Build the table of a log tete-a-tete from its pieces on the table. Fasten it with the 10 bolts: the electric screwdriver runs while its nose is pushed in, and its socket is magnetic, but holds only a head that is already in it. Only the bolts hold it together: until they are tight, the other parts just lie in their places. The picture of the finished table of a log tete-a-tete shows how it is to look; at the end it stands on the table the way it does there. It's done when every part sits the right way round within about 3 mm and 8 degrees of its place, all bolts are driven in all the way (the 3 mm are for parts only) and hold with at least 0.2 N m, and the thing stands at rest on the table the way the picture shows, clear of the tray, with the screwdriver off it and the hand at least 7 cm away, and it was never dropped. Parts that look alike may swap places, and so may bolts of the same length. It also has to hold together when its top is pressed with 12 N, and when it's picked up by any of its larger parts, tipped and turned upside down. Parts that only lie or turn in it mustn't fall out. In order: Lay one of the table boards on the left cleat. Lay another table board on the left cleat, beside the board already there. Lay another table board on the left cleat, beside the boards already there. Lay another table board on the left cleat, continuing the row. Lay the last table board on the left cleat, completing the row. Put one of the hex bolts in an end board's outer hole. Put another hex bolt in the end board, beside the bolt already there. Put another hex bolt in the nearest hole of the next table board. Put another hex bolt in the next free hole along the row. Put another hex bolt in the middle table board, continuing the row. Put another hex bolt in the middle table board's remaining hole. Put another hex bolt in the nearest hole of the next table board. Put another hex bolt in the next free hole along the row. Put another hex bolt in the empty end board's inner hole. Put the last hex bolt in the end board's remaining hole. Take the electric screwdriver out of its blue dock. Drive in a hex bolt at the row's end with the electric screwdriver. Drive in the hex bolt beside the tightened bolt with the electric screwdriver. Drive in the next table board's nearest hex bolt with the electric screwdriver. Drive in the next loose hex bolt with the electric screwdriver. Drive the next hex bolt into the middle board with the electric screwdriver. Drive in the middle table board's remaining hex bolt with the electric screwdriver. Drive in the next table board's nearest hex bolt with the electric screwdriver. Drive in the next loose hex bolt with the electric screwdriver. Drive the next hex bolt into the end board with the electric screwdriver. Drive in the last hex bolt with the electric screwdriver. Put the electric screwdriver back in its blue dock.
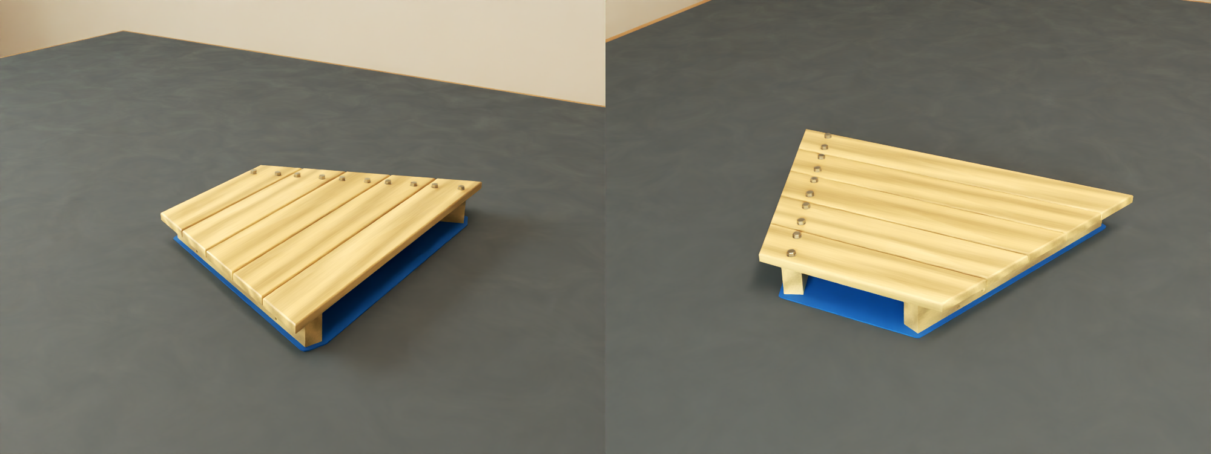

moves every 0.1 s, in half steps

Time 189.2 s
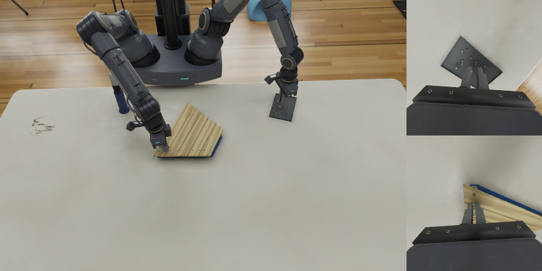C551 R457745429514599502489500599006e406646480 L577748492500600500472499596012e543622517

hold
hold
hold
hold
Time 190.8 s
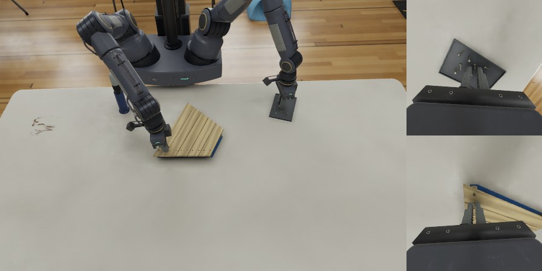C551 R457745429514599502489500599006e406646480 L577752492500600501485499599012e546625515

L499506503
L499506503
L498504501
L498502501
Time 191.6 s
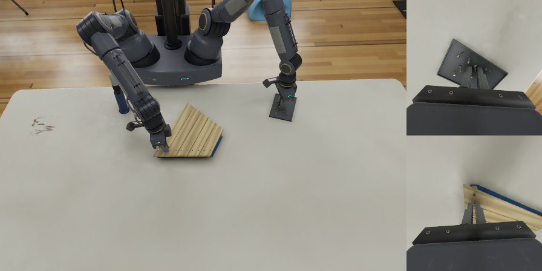C551 R457745429514599502489500599006e406646480 L577754492500600501485499599012e547626514

L499502503
L498498501
hold
hold
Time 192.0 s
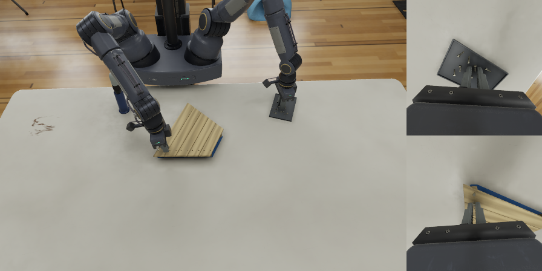C551 R457745429514599502489500599006e406646480 L577754492500600500485500599012e547626514

L499498503
hold
hold
hold
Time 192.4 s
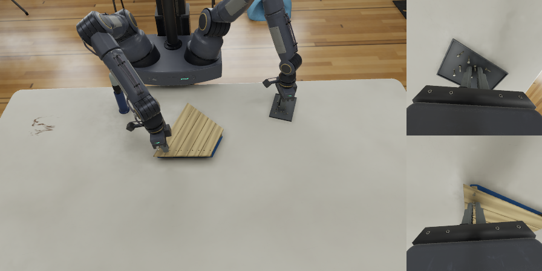C551 R457745429514599502489500599006e406646480 L577754492500600500485500599012e547626514

hold
hold
R498498501500500500515 L498498501500500500488
R498498501500500500504
L498500501
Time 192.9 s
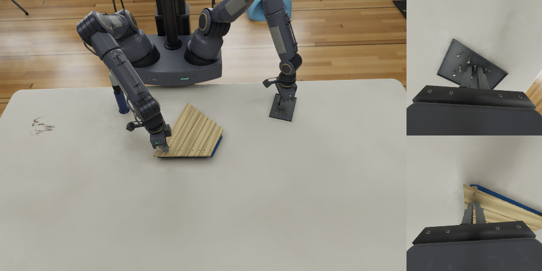C551 R457745429514599502489500599006e406646480 L577754492500600501485499599012e547626514

hold
L497500504
hold
hold
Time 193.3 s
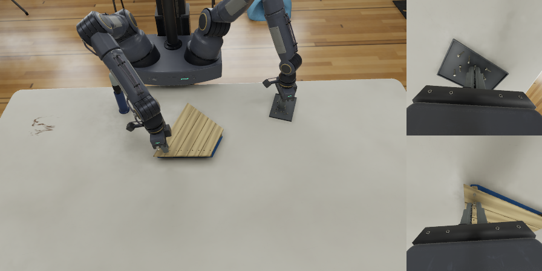C551 R457745429514599502489500599010e406646480 L577754492500600500485500599002e547626514

hold
hold
hold
hold
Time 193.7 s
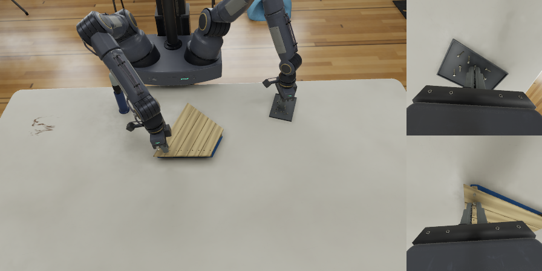C551 R457745429514599502489500599010e406646480 L577754492500600500485500599002e547626514

L499494503
R497494504 L499486503
R496484502 L496470500
R498474501500500500504 L490454498498500501500
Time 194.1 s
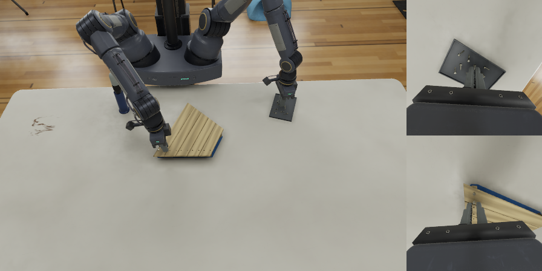C551 R457743429514599502489500599010e406645480 L577750492500600500485500599002e546624515

R504462503 L479450488497500508500
R511452508 L464454478497502517500
R526450512 L441464463498502528500
R543452519 L419476451497500538500
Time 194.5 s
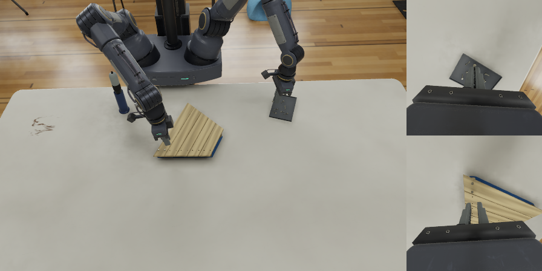C551 R461734430514599502489500599014e407641483 L567741486484599499486499599002e543620520

R561458523 L408486441493500544500
R573466528 L404490439492502547500
R572474531 L400490439492502547500
R562478529 L400490439492502547500
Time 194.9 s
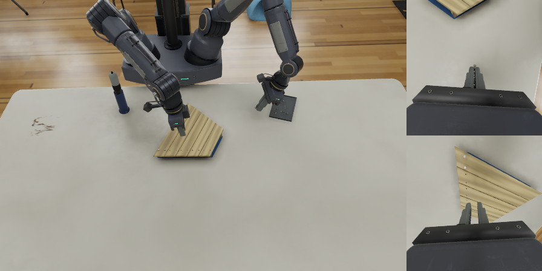C551 R476727436514599502490500599014e415638485 L546739473453588496487498599002e546624516

R545484522 L399490437493500548500
R528490515 L403490437493500548500
R513494509 L401488438492500547500
L402486439490500547500
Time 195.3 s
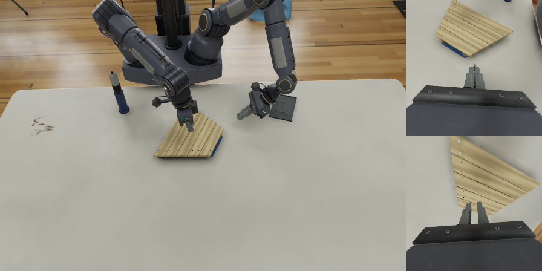C551 R482725438514599502489500599014e420638486 L528738462428570493489498599002e551633508

L404486439490500547500
L407488439492500547500
L408486441492500547500
L409486443493500544500
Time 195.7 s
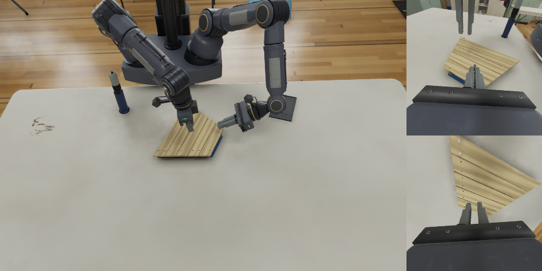C551 R482725438514599502489500599014e420638486 L505734447407536491490499600002e554646499

L409488447493498539500
L410494455494498532500
L419500469497498521500
L433502482498500510500
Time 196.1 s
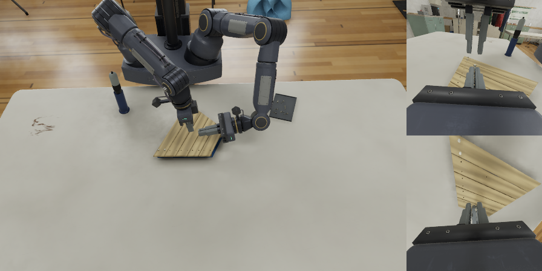C551 R482725438514599502489500599014e420638486 L487733439402516490490500599002e553659491

L452502493499500503500
L467502496
L484500499
hold
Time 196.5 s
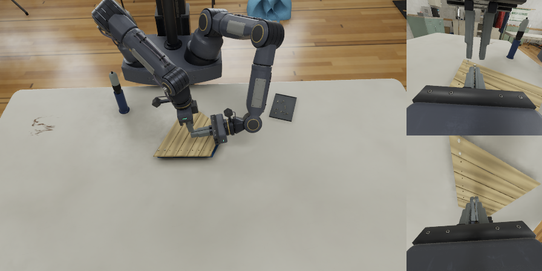C551 R482725438514599502489500599014e420638486 L481734438402516490490500599002e551661488

hold
hold
hold
hold
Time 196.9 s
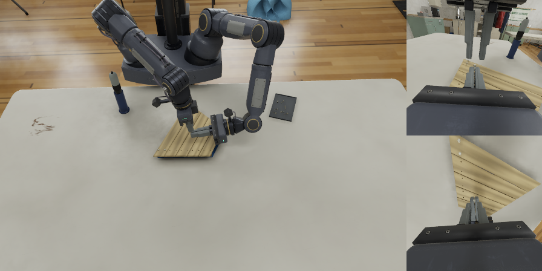C551 R482725438514599502489500599014e420638486 L481734438402516490490500599002e551661488

hold
hold
hold
hold
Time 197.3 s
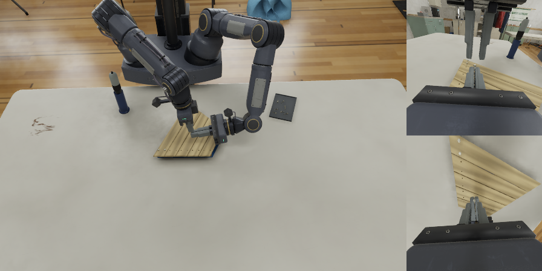C551 R482725438514599502489500599014e420638486 L481734438402516490490500599002e551660488

R499504503
R499512503
R500520504
R500522504
